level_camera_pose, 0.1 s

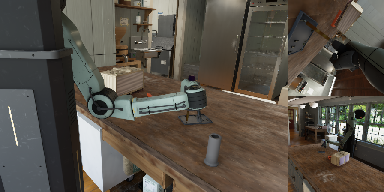R 281 262 890, 74 5 67, -67 4 74, 0, tips 44 76 123, 27 49 78, 7 48 77, -13 45 71. Base. Camera 425, 1 32 95, 100 -2 0
R570565472574505567433504574000t500500500i500500500m500500500r500500500 B500500500

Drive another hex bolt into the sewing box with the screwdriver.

R570566472574506567433504574000t499502498i501507492m500508494r499506496
